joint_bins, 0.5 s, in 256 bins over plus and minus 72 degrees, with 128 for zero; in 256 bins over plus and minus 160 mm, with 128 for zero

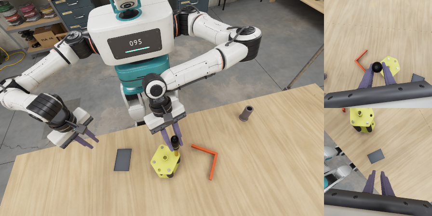R joints 82 56 -69 112 -89 105 11, 420 -261 235, -1 0 -100, 70 -71 -1, 20. L joints 101 19 -96 101 -103 89 -81, 506 62 234, 37 12 -92, 30 -96 0, 30. Torso joints 372. Base. Camera 712 31 799, -56 2 -83, 19 98 -11

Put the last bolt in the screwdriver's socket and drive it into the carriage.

128 128 128 128 128 128 128 39 128 128 128 128 128 128 128 39 128 128 128 128
